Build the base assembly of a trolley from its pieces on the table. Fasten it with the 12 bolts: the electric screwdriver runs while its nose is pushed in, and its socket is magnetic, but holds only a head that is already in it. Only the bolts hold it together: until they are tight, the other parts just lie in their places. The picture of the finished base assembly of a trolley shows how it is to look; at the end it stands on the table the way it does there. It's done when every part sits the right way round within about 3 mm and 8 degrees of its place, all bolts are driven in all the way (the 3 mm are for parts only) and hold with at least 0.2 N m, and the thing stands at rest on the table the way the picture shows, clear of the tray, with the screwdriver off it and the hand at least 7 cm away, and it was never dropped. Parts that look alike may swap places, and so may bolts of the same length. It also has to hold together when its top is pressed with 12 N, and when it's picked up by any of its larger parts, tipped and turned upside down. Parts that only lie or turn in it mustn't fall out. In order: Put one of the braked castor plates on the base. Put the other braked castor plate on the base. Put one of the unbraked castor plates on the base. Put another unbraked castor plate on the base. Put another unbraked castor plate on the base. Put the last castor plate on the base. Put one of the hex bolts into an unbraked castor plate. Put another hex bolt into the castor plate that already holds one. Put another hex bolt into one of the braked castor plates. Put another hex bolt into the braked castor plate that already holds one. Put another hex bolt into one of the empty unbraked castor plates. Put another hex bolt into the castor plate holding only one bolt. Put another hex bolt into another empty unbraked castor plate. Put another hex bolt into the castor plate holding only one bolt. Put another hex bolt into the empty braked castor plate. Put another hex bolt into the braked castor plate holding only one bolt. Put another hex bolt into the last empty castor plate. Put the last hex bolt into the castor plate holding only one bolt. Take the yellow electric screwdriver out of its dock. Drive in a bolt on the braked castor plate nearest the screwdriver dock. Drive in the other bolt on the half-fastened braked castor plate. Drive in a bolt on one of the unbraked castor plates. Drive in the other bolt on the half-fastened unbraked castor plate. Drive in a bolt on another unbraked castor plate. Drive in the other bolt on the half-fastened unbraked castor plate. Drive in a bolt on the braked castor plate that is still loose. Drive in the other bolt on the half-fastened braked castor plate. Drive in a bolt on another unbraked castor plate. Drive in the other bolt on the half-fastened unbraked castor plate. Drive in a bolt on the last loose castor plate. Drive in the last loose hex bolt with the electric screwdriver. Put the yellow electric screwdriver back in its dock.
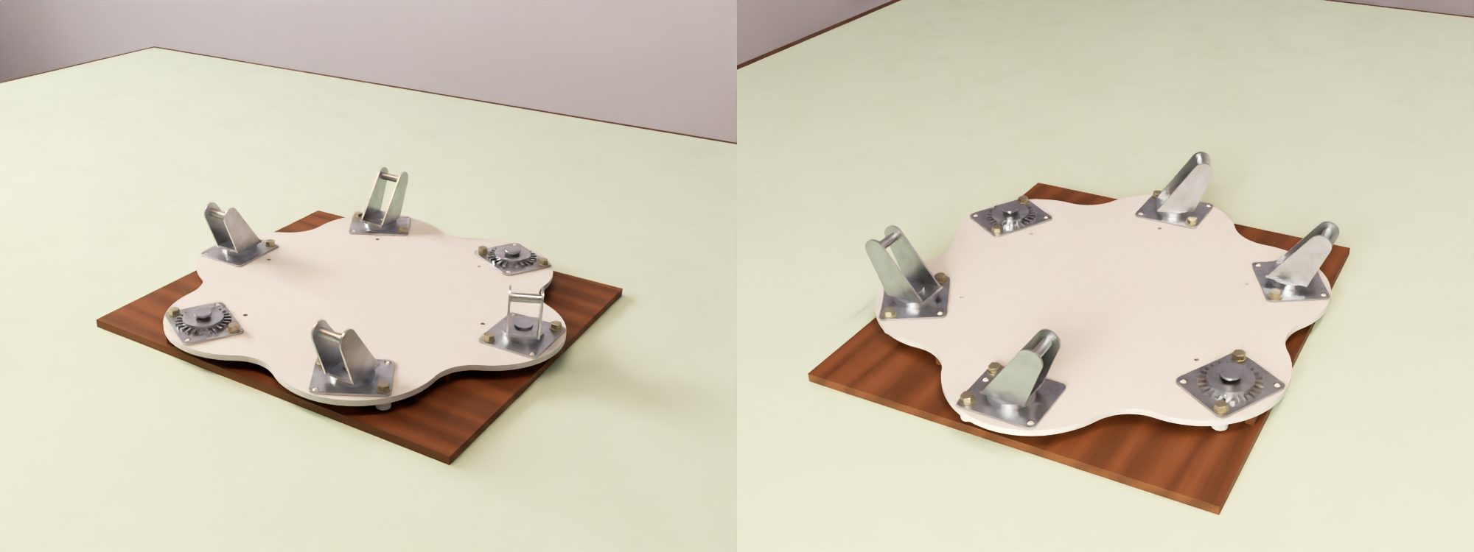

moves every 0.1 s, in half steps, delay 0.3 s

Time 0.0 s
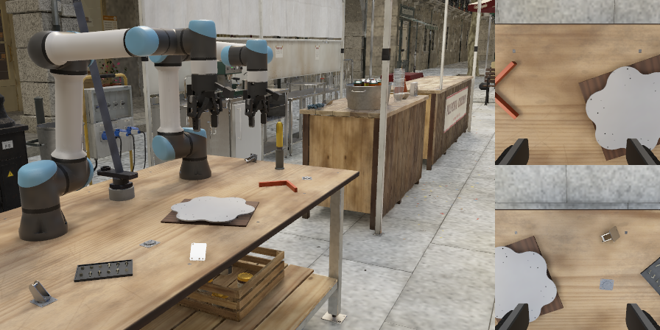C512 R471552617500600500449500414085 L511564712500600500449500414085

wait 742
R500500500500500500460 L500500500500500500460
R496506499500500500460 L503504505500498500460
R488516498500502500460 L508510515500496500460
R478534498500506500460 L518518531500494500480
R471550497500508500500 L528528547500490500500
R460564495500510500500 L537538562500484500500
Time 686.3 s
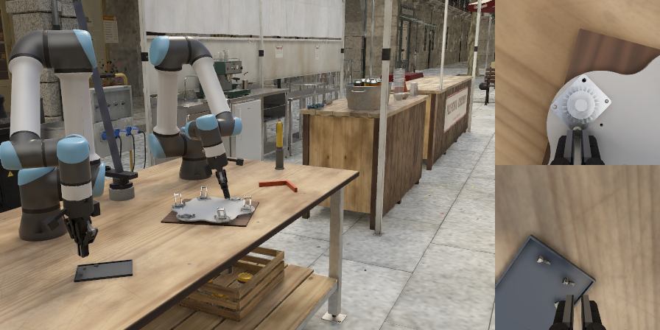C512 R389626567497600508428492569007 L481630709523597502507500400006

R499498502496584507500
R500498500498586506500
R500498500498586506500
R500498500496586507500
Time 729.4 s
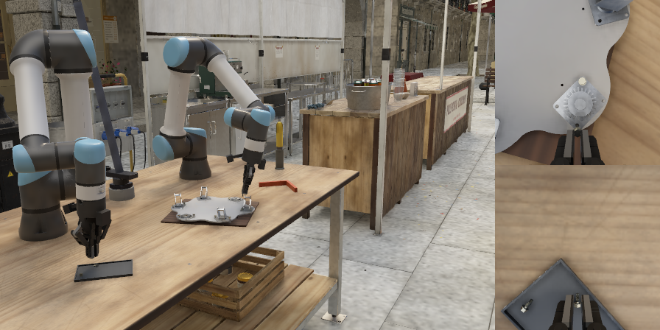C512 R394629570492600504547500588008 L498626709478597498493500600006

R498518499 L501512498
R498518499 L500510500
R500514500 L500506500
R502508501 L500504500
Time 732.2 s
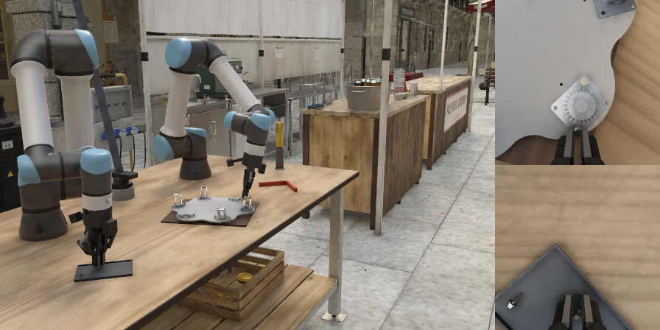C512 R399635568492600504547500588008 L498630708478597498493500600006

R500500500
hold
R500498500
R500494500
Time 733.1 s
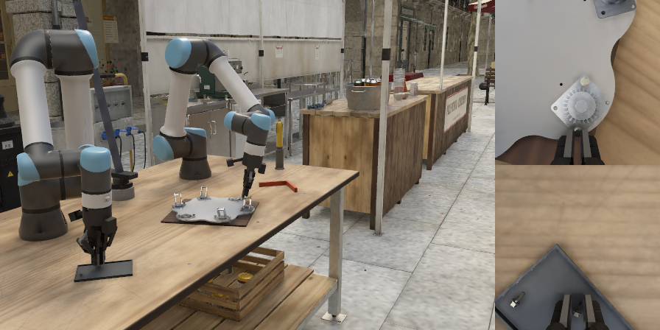C512 R398633568493600504548500588011 L498630708478597498493500600006

hold
hold
hold
hold
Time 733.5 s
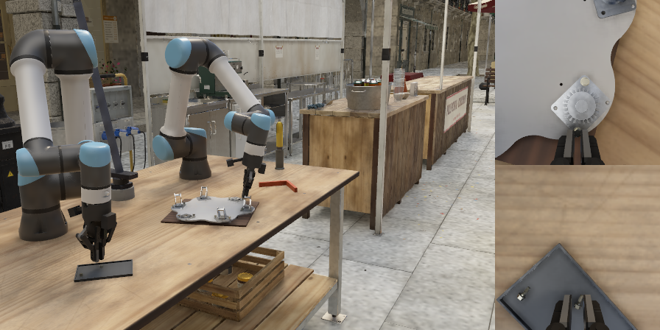C512 R398630568493600504548500588011 L498630708478597498493500600006

hold
hold
hold
hold
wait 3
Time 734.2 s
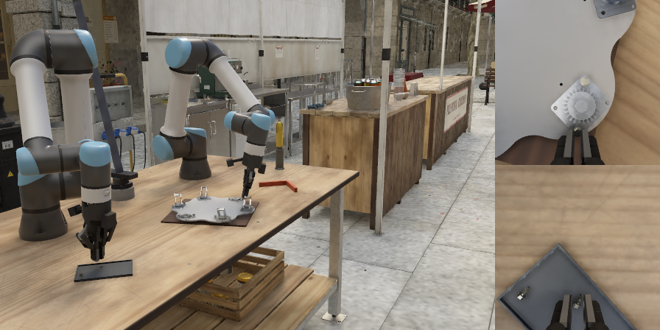C512 R398630568493600504548500588011 L498630708478597498493500600006

hold
hold
hold
hold
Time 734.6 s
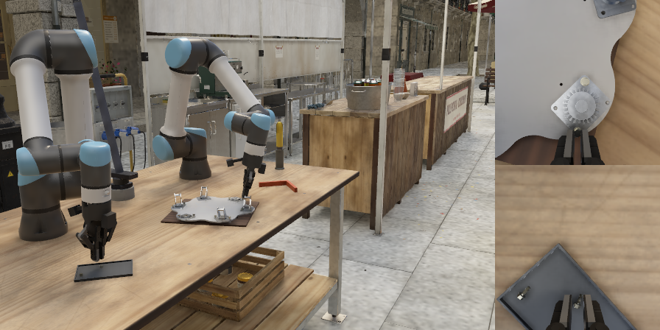C512 R398630568493600504548500588011 L498630708478597498493500600006

hold
hold
hold
hold
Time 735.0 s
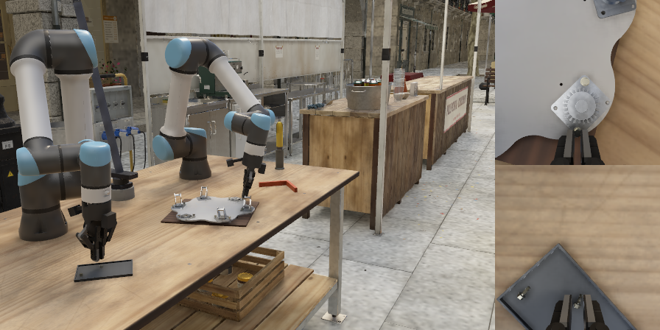C512 R398630568493600504548500588011 L498630708478597498493500600006

hold
hold
hold
hold
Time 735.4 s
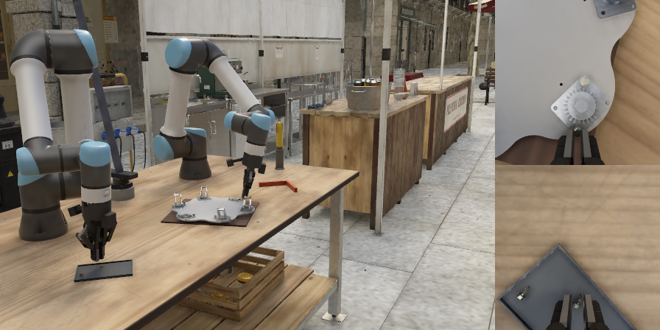C512 R398630568493600504548500588011 L498630708478597498493500600006

hold
hold
hold
hold
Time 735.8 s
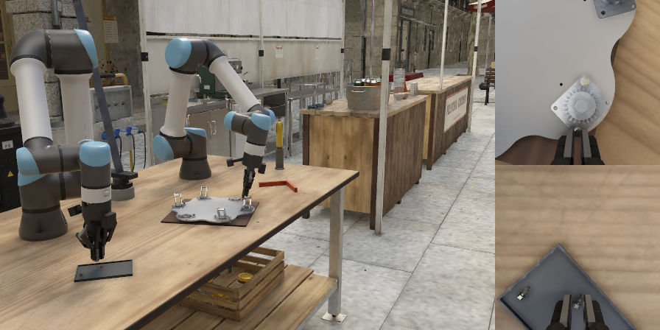C512 R398630568493600504548500588011 L498630708478597498493500600006

hold
hold
hold
hold
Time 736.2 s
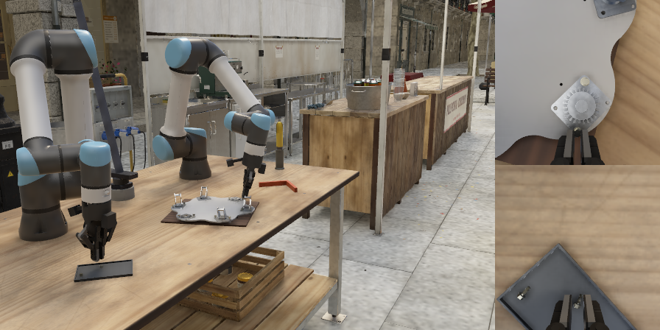C512 R398630568493600504548500588011 L498630708478597498493500600006

hold
hold
hold
hold
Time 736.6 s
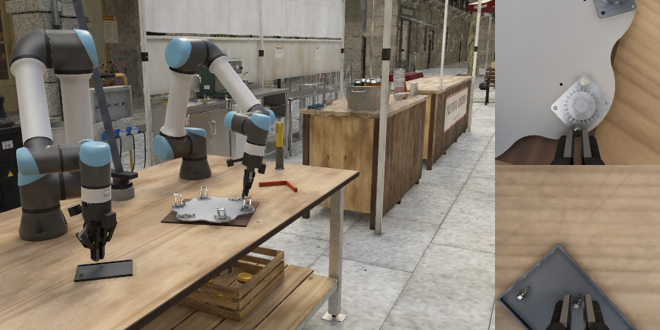C512 R398630568493600504548500588011 L498630708478597498493500600006

hold
hold
hold
hold
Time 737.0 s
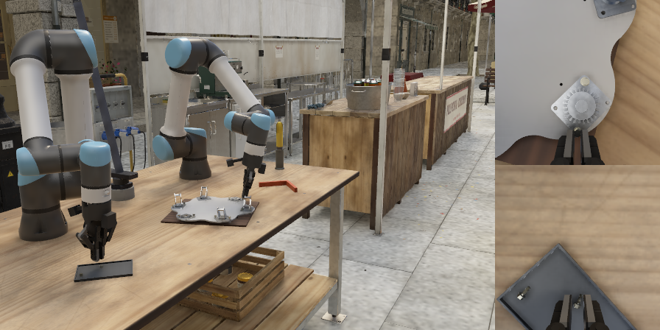C512 R398630568493600504548500588011 L498630708478597498493500600006

hold
hold
hold
hold
hold
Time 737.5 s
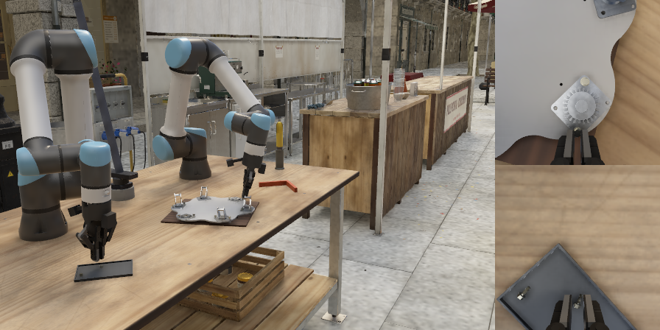C512 R398630568493600504548500588011 L498630708478597498493500600006

hold
hold
hold
hold
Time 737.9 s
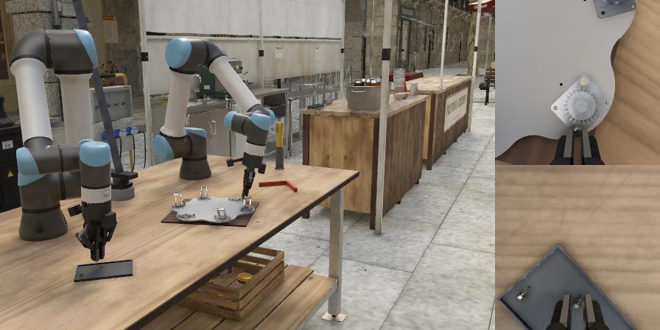C512 R398630568493600504548500588011 L498630708478597498493500600006

hold
hold
hold
hold
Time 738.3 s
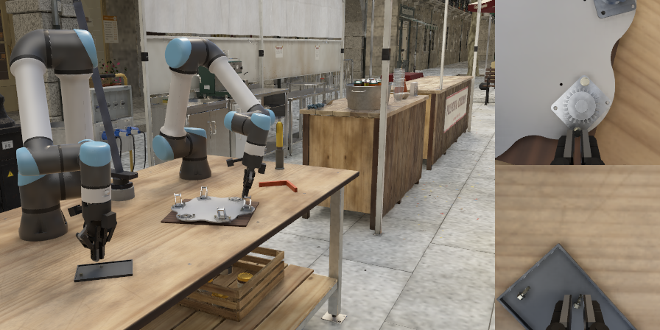C512 R398630568493600504548500588011 L498630708478597498493500600006

hold
hold
hold
hold
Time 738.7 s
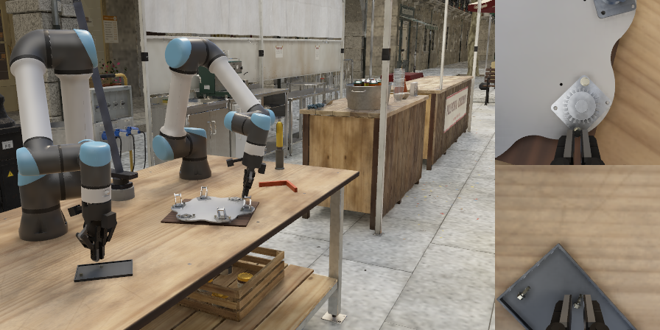C512 R398630568493600504548500588011 L498630708478597498493500600006

hold
hold
hold
hold
hold
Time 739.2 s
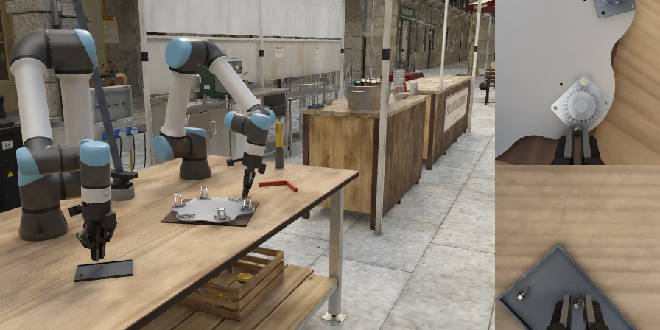C512 R398630568493600504548500588011 L498630708478597498493500600006

hold
hold
hold
hold
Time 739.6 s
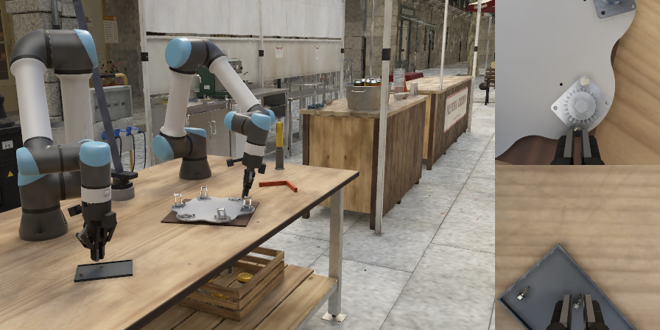C512 R398630568493600504548500588011 L498630708478597498493500600006

hold
hold
hold
hold
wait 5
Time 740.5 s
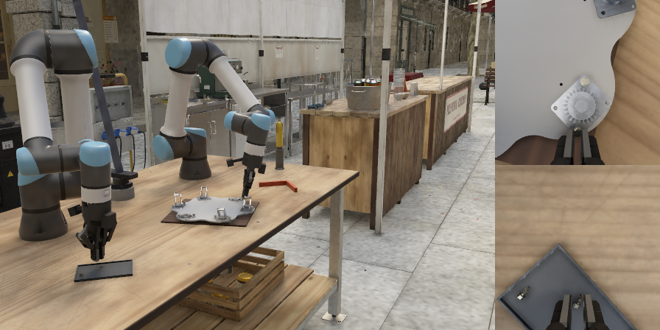C512 R398630568493600504548500588011 L498630708478597498493500600006

hold
hold
hold
R500500500500500500503
R499498502500508500500
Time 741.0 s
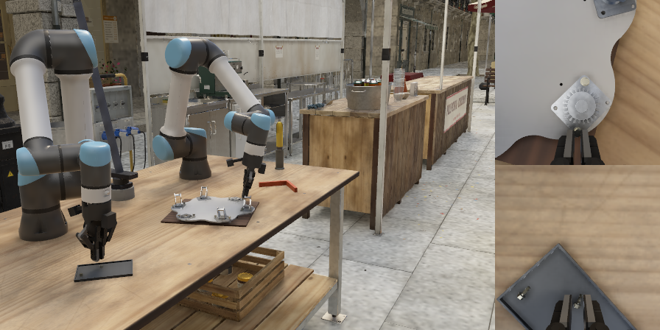C512 R398630568493600504548500588011 L498630708478597498493500600006

R499494502500518500497
R499490504500530500500
R501490506500540500500
R501496506500540500500
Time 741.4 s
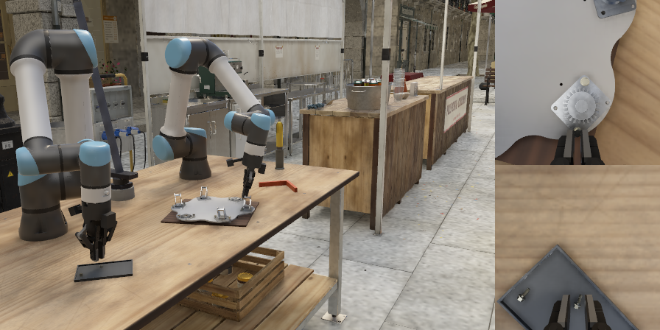C512 R398630568493600505552500585014 L498630708478597498493500600006

R499502504502534501500
R500506503502522501500
R502508501500510500500
hold
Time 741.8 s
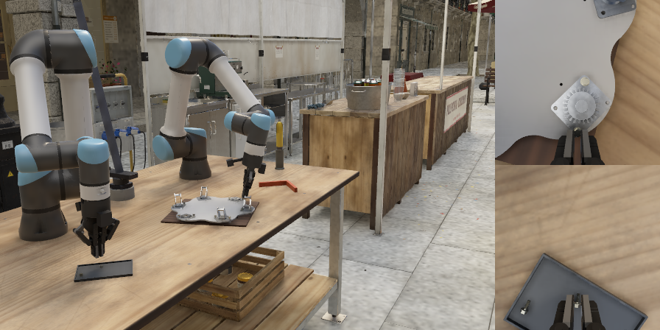C512 R398628570494600506574500568007 L498630708478597498493500600006

hold
hold
hold
hold
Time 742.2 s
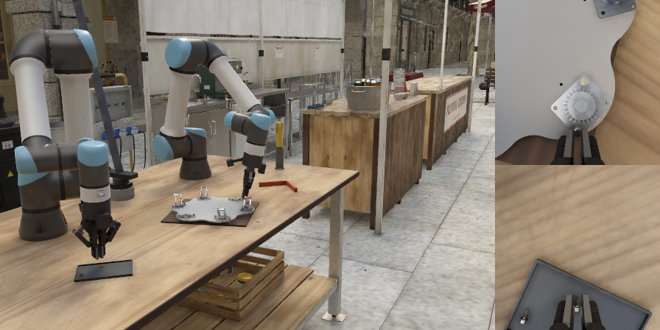C512 R398629570494600507578500562007 L498630708478597498493500600006

hold
hold
hold
hold
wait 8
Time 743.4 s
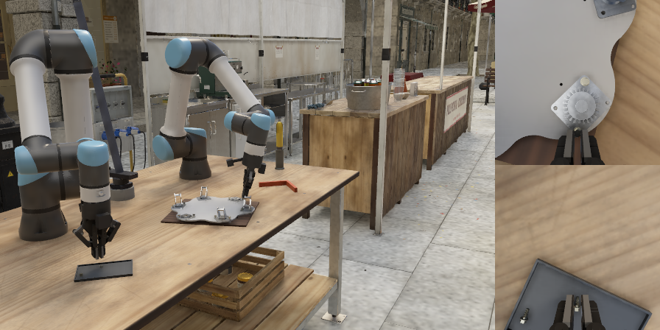C512 R398629570494600507578500562007 L498630708478597498493500600006

hold
hold
hold
hold
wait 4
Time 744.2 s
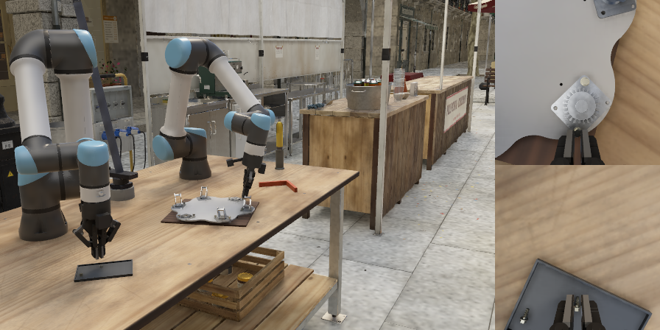C512 R398629570494600507578500562007 L498630708478597498493500600006

hold
hold
hold
hold
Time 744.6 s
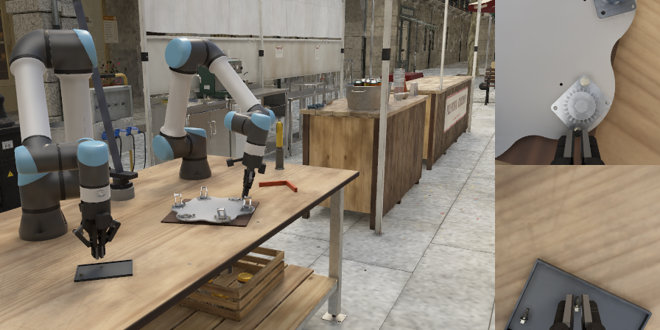C512 R398629570494600507578500562007 L498630708478597498493500600006

hold
hold
hold
hold
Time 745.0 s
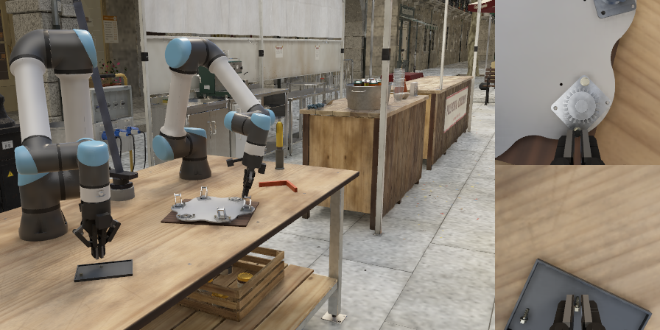C512 R398629570494600507578500562007 L498630708478597498493500600006

hold
hold
hold
hold
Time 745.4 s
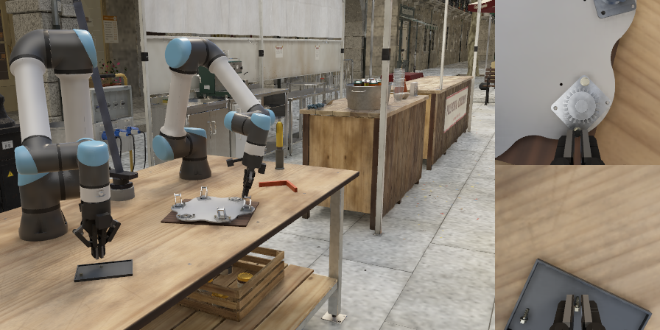C512 R398629570494600507578500562007 L498630708478597498493500600006

hold
hold
hold
hold
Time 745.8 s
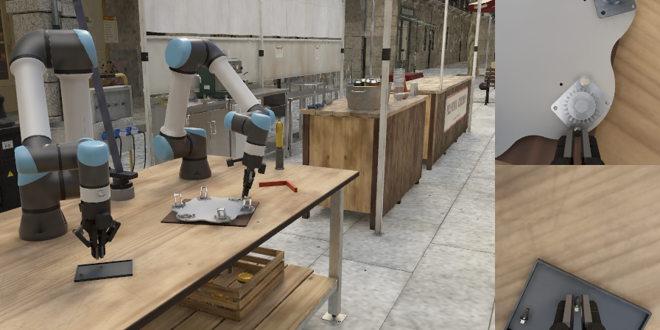C512 R398629570494600507578500562007 L498630708478597498493500600006

hold
hold
hold
R500504500
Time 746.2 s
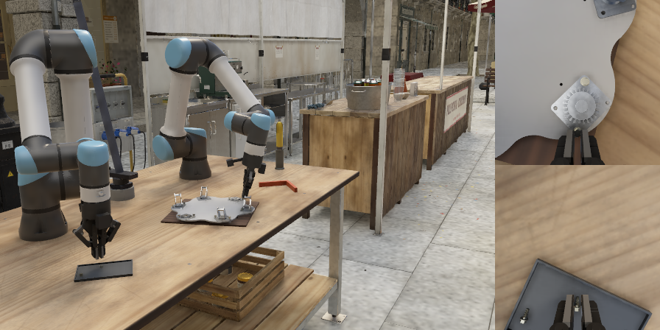C512 R398629570494600507578500562007 L498630708478597498493500600006

R500506497
R501512498
R502516501
R500518503
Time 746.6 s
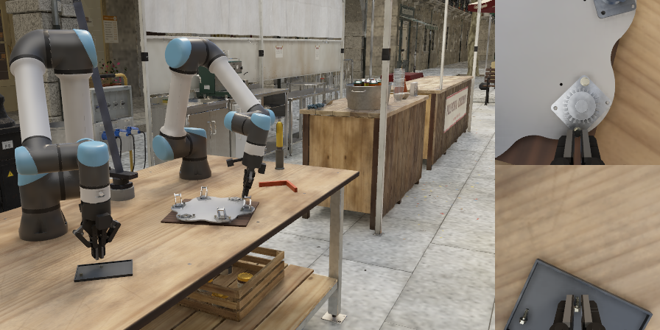C512 R398630570494600507578500562007 L498630708478597498493500600006

R500514500
R501510498
R503508497
R504504495
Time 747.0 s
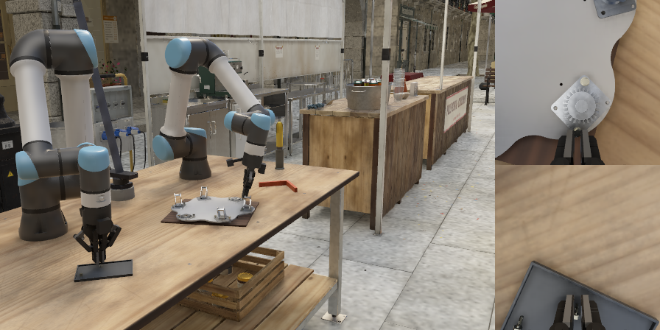C512 R399633570494600507578500562007 L498630708478597498493500600006

R506502492
hold
R501502498
R498504499
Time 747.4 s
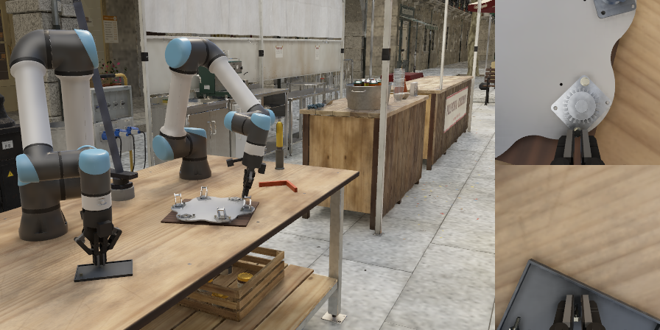C512 R399635569494600507578500562007 L498630708478597498493500600006

hold
hold
hold
hold
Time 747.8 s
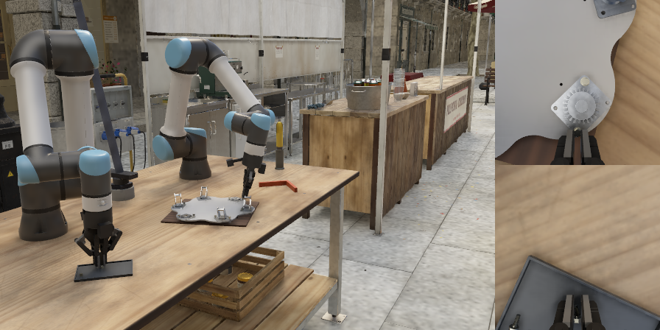C512 R399635568494600507578500562007 L498630708478597498493500600006

hold
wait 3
R499502502500500500493
hold
R500500500
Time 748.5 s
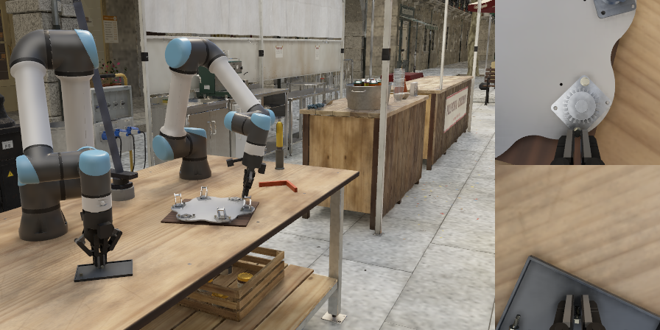C512 R399635568494600507578500562007 L498630708478597498493500600006

hold
hold
hold
R500498500
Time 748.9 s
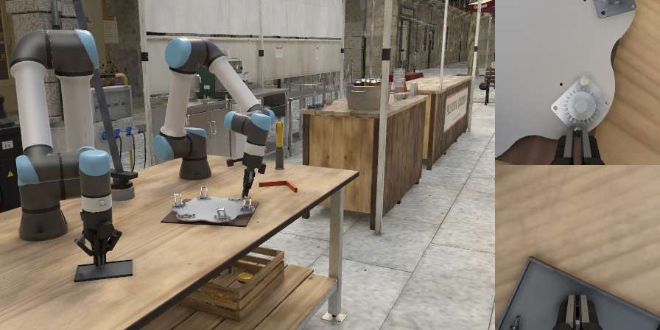C512 R399635568494600507578500562003 L498630708478597498493500600006

R499492502
R499486502
R500478500
R500476500
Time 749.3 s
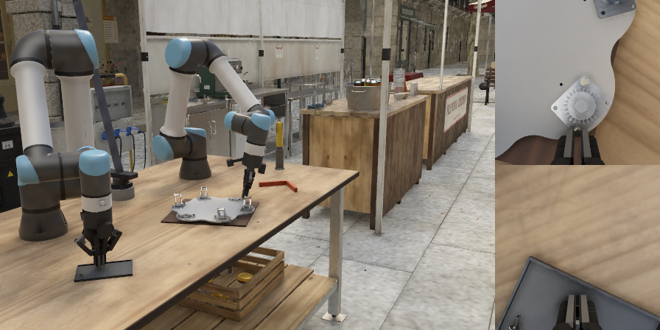C512 R399635569494600507578500562003 L498630708478597498493500600006

R500482500
R500490500
hold
hold
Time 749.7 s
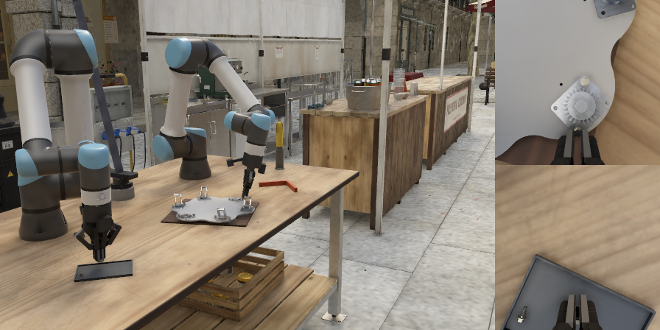C512 R399630569494600507578500562003 L498630708478597498493500600006

hold
hold
hold
hold
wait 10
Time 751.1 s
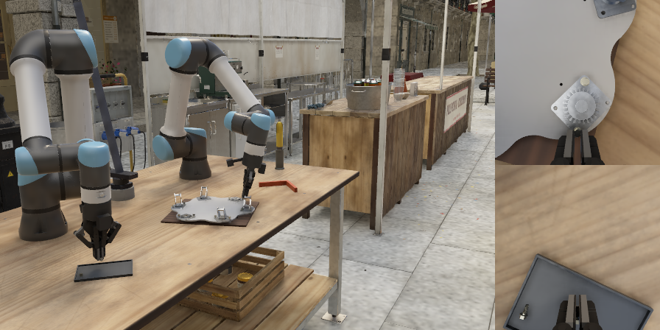C512 R399630569494600507578500562003 L498630708478597498493500600006

hold
hold
hold
hold
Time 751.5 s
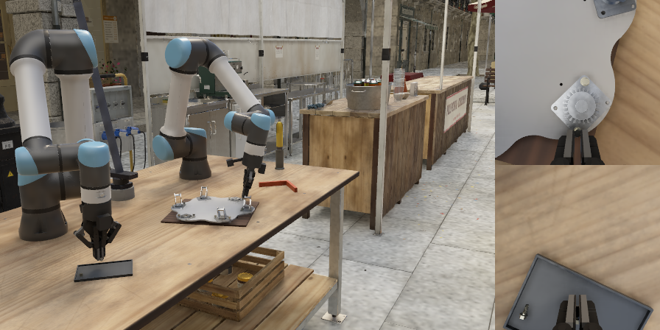C512 R399630569494600507578500562003 L498630708478597498493500600006

hold
hold
hold
hold
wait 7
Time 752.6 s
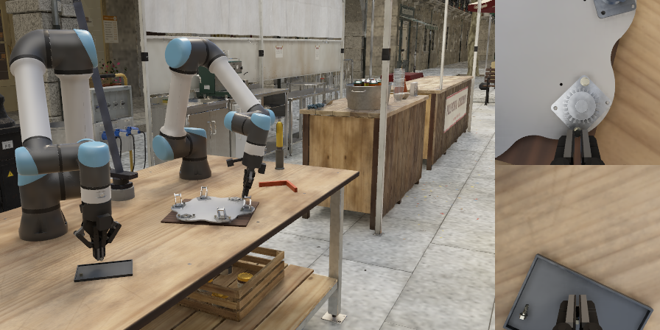C512 R399630569494600507578500562003 L498630708478597498493500600006

hold
hold
hold
hold
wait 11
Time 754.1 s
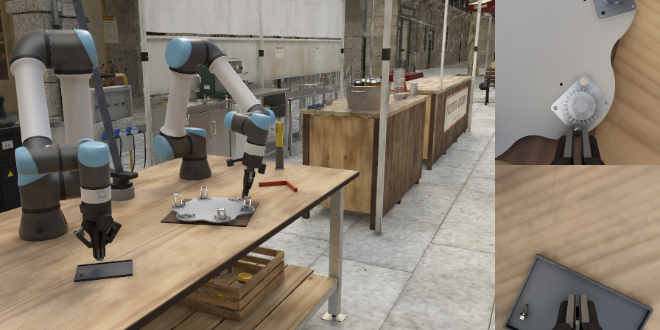C512 R399630569494600507578500562003 L498630708478597498493500600006

hold
hold
hold
hold
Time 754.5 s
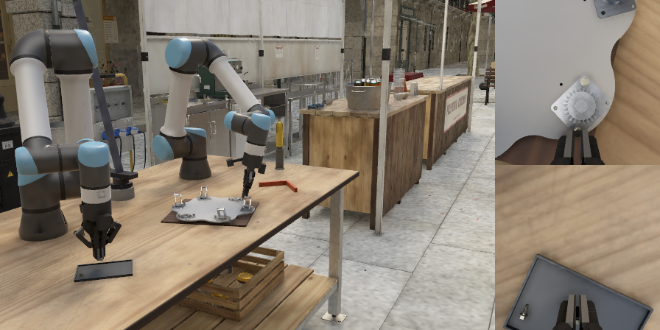C512 R399630569494600507578500562003 L498630708478597498493500600006

hold
hold
hold
hold
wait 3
